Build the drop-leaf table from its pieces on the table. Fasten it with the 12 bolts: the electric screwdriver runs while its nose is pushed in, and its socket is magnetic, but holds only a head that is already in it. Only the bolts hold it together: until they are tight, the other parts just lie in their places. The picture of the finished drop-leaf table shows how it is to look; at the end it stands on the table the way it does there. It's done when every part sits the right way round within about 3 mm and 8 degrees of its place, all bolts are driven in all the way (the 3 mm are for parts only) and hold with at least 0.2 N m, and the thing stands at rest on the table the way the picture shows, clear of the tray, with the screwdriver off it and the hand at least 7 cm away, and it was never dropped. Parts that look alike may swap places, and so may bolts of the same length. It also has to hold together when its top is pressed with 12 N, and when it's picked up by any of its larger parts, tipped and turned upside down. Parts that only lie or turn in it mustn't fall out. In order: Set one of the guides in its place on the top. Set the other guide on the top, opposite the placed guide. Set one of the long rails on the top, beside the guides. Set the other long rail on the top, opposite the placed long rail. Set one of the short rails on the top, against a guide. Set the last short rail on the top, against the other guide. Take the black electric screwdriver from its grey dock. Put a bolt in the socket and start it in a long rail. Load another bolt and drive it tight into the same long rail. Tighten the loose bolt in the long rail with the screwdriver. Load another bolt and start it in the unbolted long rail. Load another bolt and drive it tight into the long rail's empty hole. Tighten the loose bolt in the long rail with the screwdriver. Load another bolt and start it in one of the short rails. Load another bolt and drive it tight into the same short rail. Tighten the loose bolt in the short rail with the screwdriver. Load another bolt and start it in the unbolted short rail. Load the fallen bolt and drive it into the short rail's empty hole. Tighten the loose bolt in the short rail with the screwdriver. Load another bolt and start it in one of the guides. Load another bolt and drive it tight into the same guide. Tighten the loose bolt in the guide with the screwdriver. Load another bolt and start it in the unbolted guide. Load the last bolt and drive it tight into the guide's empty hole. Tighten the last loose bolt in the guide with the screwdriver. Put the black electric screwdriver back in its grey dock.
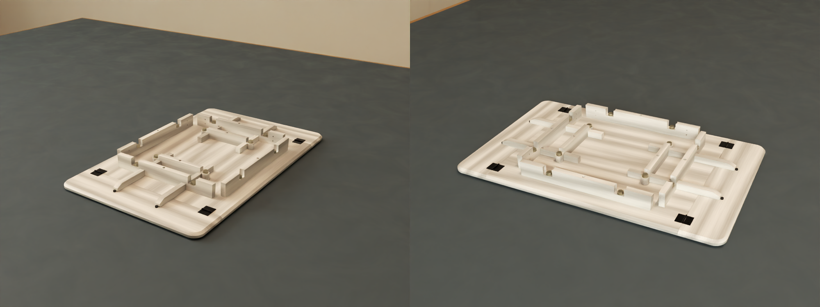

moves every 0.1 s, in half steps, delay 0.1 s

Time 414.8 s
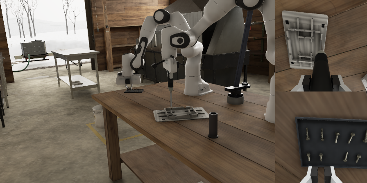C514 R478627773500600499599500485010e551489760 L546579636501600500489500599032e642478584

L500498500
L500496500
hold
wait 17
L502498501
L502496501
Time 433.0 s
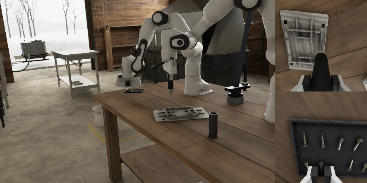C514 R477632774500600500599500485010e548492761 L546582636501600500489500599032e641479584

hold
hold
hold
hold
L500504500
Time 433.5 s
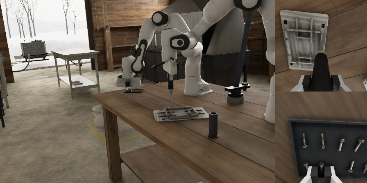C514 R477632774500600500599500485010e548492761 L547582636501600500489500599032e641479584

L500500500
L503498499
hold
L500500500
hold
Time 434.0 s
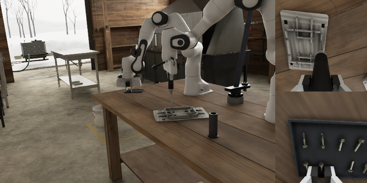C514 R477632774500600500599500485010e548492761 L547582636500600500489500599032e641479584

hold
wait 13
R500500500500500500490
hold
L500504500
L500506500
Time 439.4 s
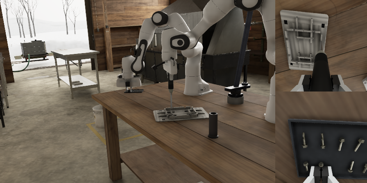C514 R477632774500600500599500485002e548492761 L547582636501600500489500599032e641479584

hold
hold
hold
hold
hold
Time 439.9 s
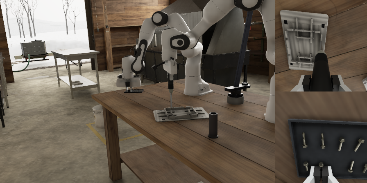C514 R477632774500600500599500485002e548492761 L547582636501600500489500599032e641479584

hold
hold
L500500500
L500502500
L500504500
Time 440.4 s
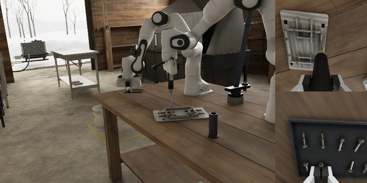C514 R477632774500600500599500485002e548492761 L547582636501600500489500599032e641479584

L500506500
L500508500
L500508500
hold
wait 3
L500508500
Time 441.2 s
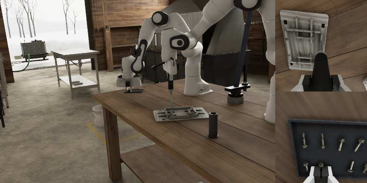C514 R477632774500600500599500485002e548492761 L546582636501600500489500599032e641479584

hold
hold
hold
hold
L503502499
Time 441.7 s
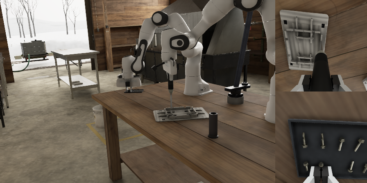C514 R477632774500600500599500485002e548492761 L546583636501600500489500599032e641479584

L503498499
L502498501
hold
hold
hold
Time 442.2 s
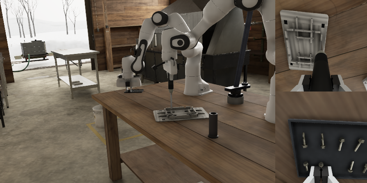C514 R477632774500600500599500485002e548492761 L547582636501600500489500599032e641479584

hold
hold
hold
L500500500
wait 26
L500494500
L500486500
L500478500
L500474500
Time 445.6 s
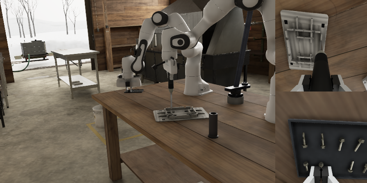C514 R477632774500600500599500485002e548492761 L547581636501600500489500599032e642479584

L500484500
hold
hold
L500498500
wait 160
R500498500 L500496500
R500492500 L499492502
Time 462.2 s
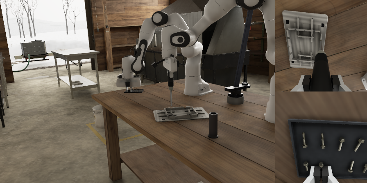C514 R477632774500600500599500485002e548492761 L547578636501600500489500599032e643478584

R500484500 L495484507
R501472498 L491474518
R502462494496504499500 L486466531
R509456482491516497500 L481456546
R518458464485530494500 L476450559
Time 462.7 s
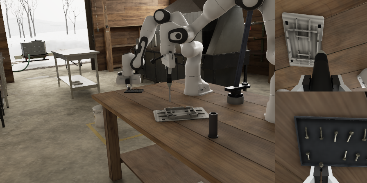C514 R478625773500600499598499482002e551489760 L544572641501600500489500599032e643478585

R529462440477546492500 L471446568500502500500
R537468424471560487500 L465444570
R544472416466570481500 L465444570
R548476411464572476500 L468450569
R549478409462570469500 L473462561499500502500
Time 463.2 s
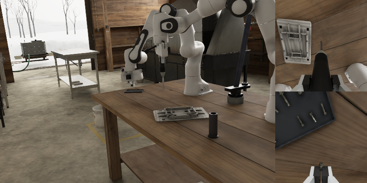C514 R487616755504596474576480438002e561481756 L536558659501600500489500599032e635484591

R551480408464568465500 L478478547
R553480409465566462500 L484494531
R553482409465564455500 L492506516
R551484408467562451500 L497510508
R551486408466558447500 L499508504
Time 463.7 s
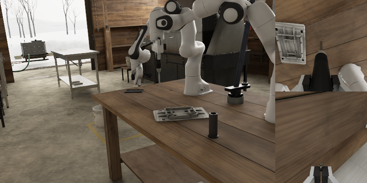C514 R501611730509580441513441421002e567476750 L532555668501600499489501599032e628491596

R553488409468554443500
R555490409469550440500 L500500500
R555492409470546438500
R552492411469542435500e482510515
R550494410468538431500
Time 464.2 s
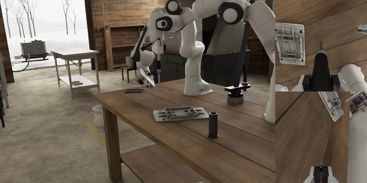C514 R515608706511555417444435449002e568476747 L532556668501600499489501599032e628491597

R550496412469534429500
R550498410469528427500
R547498413473522428500
R543500413476516438500
R535502421480512450500
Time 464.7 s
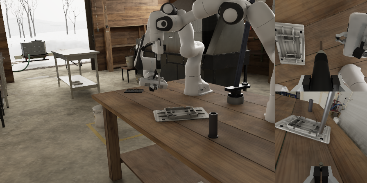C514 R528607682513524404404479482002e558482752 L532556668501600499489501599032e628491597

R525504432487506467500
R516504446494504483500e471526504
R509502463
R503502480
R501500492
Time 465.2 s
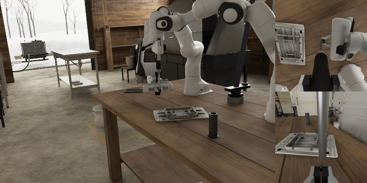C514 R533607668512513402401498488002e548489754 L532556668501600499489501599032e628491597

hold
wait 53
L500500500
L502504501
L504508500
hold
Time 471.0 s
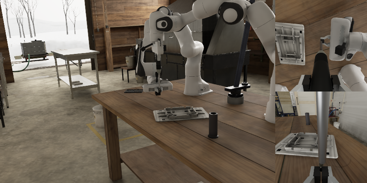C514 R533607667512513402401498488002e548489753 L532557668501600499489501599032e628491597

hold
hold
hold
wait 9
L500504500
L500512500
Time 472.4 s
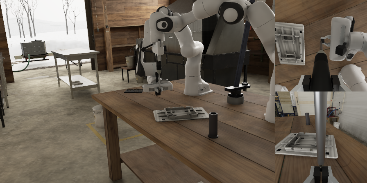C514 R533607667512513402401498488002e548489753 L532557668501600499489501599032e628491596

L498516499
L498516499
L500518500
hold
hold
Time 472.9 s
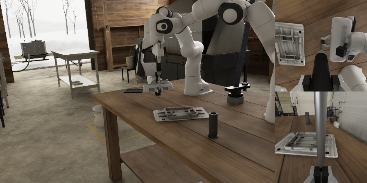C514 R533608667512513402401498488002e548490753 L532560668501600499489501599032e628492597

hold
L500500500
L500492500
L500492500
R500500500
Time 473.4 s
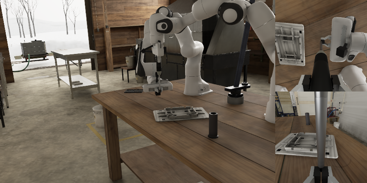C514 R533607667512513402401498488002e548489753 L532559668501600499489501599032e628492597

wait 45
R500502500500500500514
R500502500500500500512
hold
hold
hold
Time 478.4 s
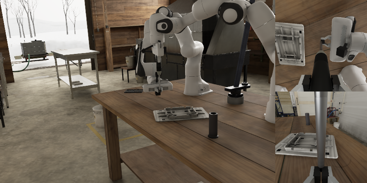C514 R533607667512512401401498488002e548490753 L532559668501600499489501599032e628492597

hold
hold
hold
hold
L500496500
L500492500
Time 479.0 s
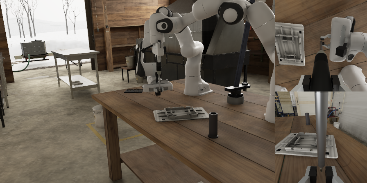C514 R533608667512513402401498488014e548490753 L532559668501600499489501599032e628492597

R500498506 L500484500
R499498515 L502476501
R496498528501498503500 L502472501
R493498542502498507496 L502474501
R486498556508496518500 L500482500
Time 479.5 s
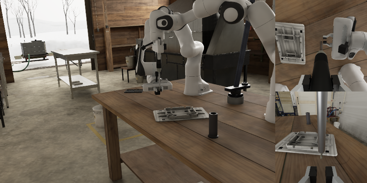C514 R532607672512513402401497487014e549489754 L532554668501600499489501599032e629491597

R479502567513494533500
R472506577519488547500 L504500495
R468510586525482560500 L513506488
R462510591528478568500 L526512476
R462512592528474568500 L544520463
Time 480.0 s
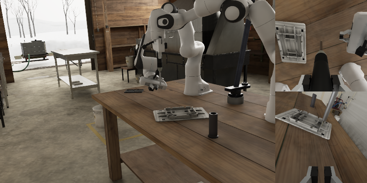C514 R526609692512534407412461474010e559481752 L534554666501600499489501599032e630489596

R461514594530468564500 L558526447
R461514594530464562500 L570530438
R461512594531460560500 L573534435500500500500
R462510592532458559500 L575536436
R461512594533454555500 L573534435
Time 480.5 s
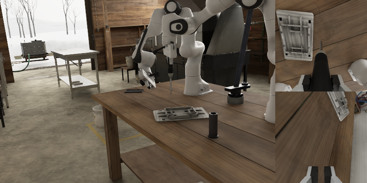C514 R516612717511563423460432438010e567476749 L551562652500600501489499599032e646477588

R463512595533450550500 L570534436498500499500
R463512595533448549500e504500512 L561534446
R463512595533446544500 L547536460
R461512594534442540500 L528536476
R460512596536438537500 L511534487
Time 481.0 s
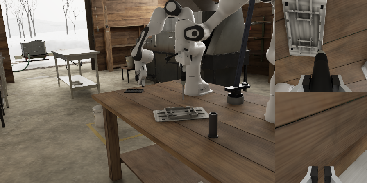C514 R506615742507586449525449417010e569476751 L567572638499600500489500599032e662471585

R461514594535436532500 L504526495
R462512592535436528500 L501516498
R462512591534436523500 L500508500
R462512592535436520500
R468518582531442514500
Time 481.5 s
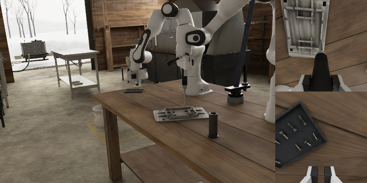C514 R496618768503598481579486440010e565479756 L568578637500600500489500599032e660471585

R473522567526452510500
R481530544519468505500
R489534524512482502500
R495530509506492502500
R499520504
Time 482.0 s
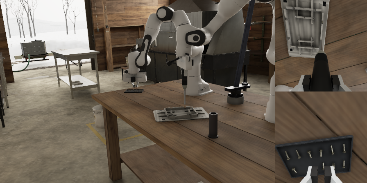C514 R490625781501600499595499468010e558484760 L568578637500600500490500599032e660471585

R500510500
R500504500
hold
hold
hold
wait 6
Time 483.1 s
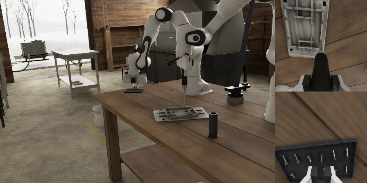C514 R490627781500600500595500468010e556486761 L568578637500600500489500599032e660471585

hold
hold
hold
hold
hold
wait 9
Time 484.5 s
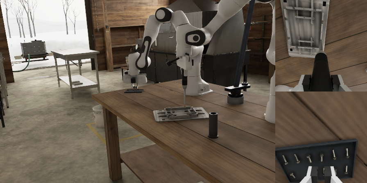C514 R490627781500600500595500468010e556486761 L568578637500600500489500599032e660471585

hold
hold
hold
hold
hold
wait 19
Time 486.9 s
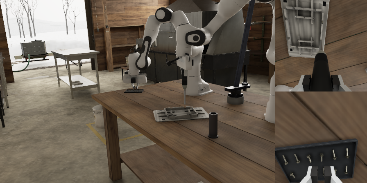C514 R490627781500600500595500468010e556486761 L568578637500600500489500599032e660471585

hold
hold
hold
hold
hold
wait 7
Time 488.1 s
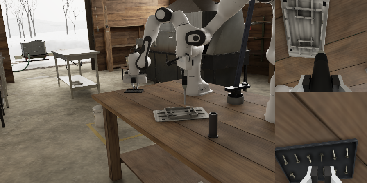C514 R490627781500600500595500468010e556486761 L568578637500600500489500599032e660471585

L500502500
L500506500
L501506498
hold
hold
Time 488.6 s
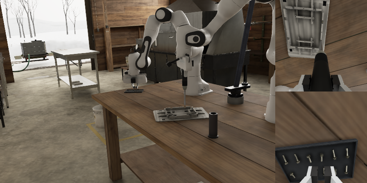C514 R490627781500600500595500468010e556486761 L568579637500600500490500599032e659471585

hold
hold
hold
hold
L500500500
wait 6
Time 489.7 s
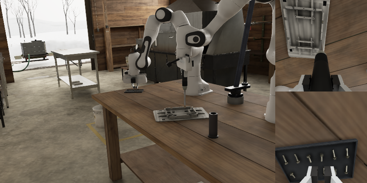C514 R490627781500600500595500468010e556486761 L568579637500600500489500599032e659471585

L500502500
L500506500
L500508500
hold
L500504500
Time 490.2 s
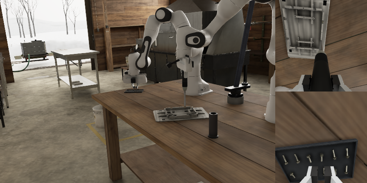C514 R490627781500600500595500468010e556486761 L568580637500600500489500599032e659472585

L500504500
L500506500
hold
L500502500
L500502500
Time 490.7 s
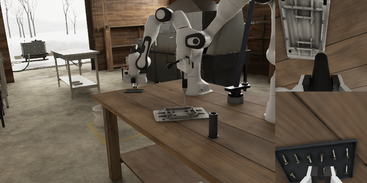C514 R490627781500600500595500468010e556486761 L568582637500600500490500599032e658472585

hold
L500502500
hold
hold
hold
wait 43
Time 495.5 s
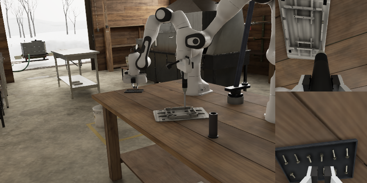C514 R490627781500600500595500468010e556486761 L568582637500600500489500599032e658472585

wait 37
R500502500
R500506500 L500504500
R502512501 L500506500
R502516501500498500500 L500508500
R500516500 L500508500
R498512499
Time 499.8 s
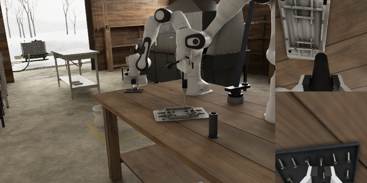C514 R491630782500600500595500469010e555487762 L568582637500600500490500599032e657472585

R500508500 L500506500
R500506500
R500506500
hold
L500506500
